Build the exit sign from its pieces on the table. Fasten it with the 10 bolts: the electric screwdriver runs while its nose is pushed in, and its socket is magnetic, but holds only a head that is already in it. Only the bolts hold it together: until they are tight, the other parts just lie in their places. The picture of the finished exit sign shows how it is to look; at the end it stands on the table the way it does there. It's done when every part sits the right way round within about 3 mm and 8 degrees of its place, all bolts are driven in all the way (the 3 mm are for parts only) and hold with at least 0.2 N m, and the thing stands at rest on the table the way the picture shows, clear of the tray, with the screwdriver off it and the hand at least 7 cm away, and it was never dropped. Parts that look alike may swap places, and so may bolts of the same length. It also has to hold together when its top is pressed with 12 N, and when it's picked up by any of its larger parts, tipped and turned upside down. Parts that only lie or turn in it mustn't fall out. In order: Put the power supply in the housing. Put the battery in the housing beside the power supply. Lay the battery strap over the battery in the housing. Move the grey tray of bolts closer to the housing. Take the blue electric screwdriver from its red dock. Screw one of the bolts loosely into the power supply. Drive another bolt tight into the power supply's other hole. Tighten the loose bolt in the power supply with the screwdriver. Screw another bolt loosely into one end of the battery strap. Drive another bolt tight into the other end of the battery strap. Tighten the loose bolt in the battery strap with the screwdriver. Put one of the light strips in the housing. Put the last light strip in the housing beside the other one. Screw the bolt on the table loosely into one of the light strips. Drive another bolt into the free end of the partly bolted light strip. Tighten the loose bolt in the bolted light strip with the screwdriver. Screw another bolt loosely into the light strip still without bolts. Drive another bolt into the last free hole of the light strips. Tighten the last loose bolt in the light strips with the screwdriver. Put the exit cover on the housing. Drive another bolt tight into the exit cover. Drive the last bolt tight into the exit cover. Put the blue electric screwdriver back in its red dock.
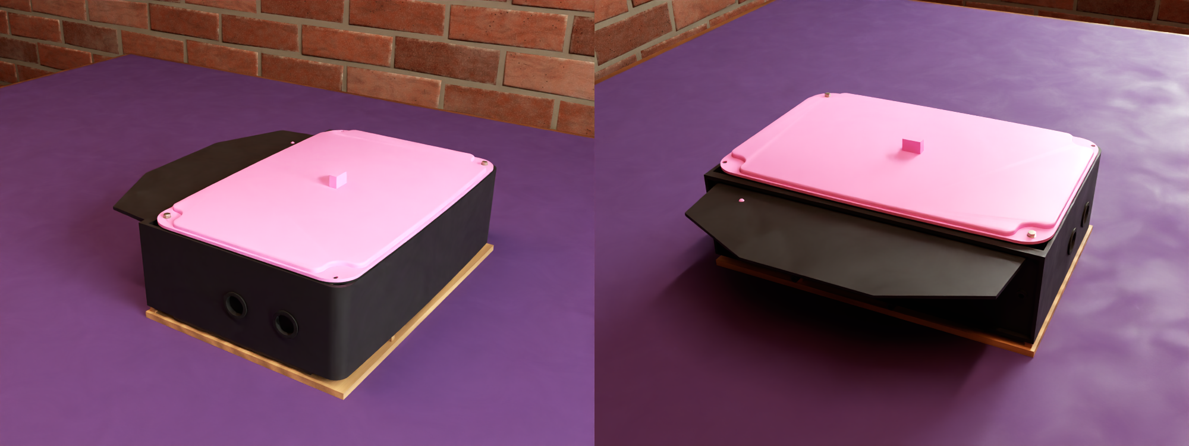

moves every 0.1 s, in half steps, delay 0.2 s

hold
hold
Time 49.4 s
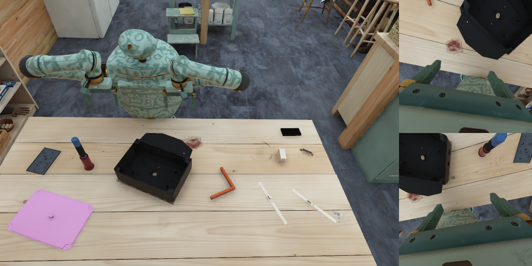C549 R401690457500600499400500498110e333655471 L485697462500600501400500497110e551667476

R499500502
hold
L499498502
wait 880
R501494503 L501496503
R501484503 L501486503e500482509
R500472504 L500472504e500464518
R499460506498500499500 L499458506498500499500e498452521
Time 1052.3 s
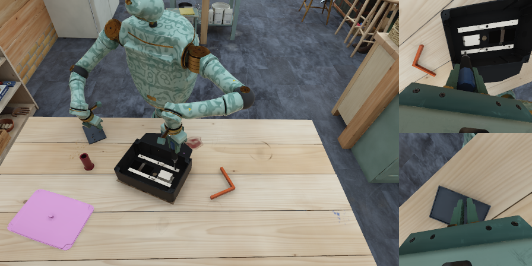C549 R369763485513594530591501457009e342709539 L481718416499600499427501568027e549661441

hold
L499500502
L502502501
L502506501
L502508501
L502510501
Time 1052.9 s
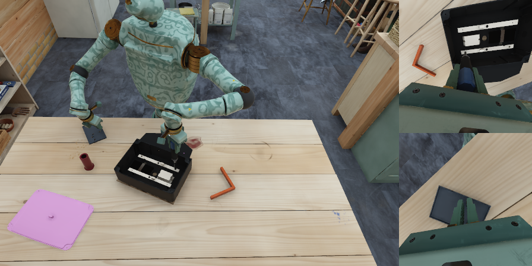C549 R369763485513594530591501457009e342709539 L481719416499600499427500568027e549661441

hold
hold
hold
L502506501
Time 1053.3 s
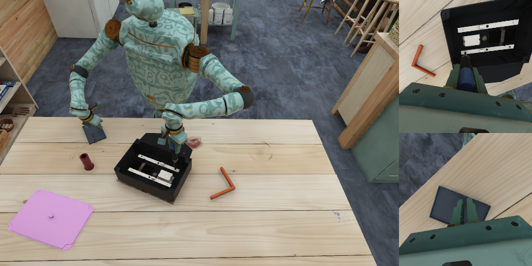C549 R369763485513594530591501457009e342709539 L481719416499600499427500568027e550661441

L502508501
hold
hold
hold
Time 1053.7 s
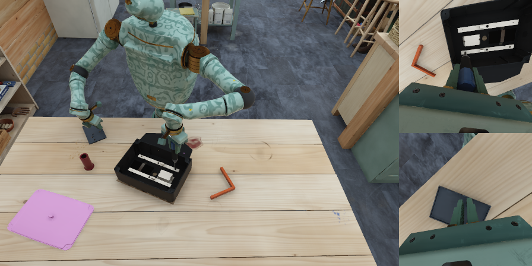C549 R369763485513594530591501457009e342709539 L481719416499600498427500568027e550661442

hold
hold
L502508501
hold
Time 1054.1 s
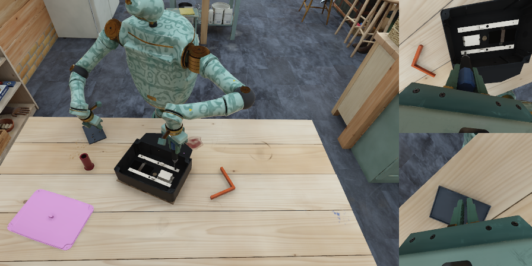C549 R369763485513594530591501457009e342709539 L481719416499600499427500568027e550661442

hold
hold
hold
hold
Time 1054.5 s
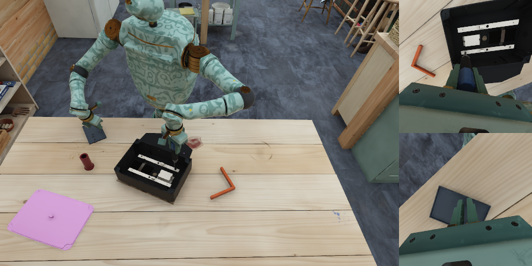C549 R369763485513594530591501457009e342709539 L481720416499600499427500568027e550661442

hold
hold
hold
L500508500
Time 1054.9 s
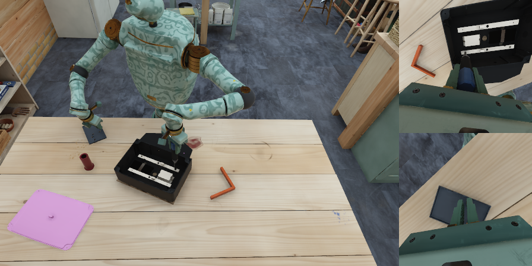C549 R369763485513594530591501457009e342709539 L481720416499600499427500568027e550662442

hold
hold
hold
hold
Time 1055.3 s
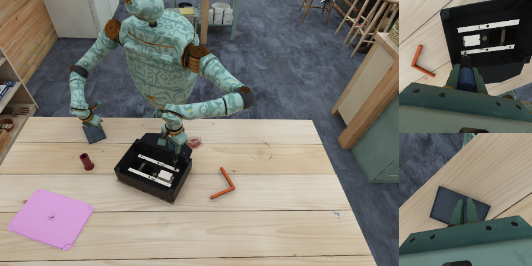C549 R369763485513594530591501457009e342709539 L481720416499600499427500568027e550662441

hold
hold
hold
hold
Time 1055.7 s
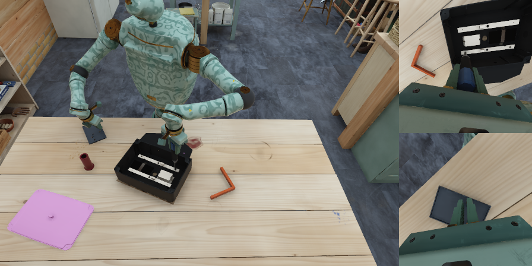C549 R369763485513594530591501457009e342709539 L481720416499600499426500567027e550662441

L502506501
hold
L502500501
L502496501
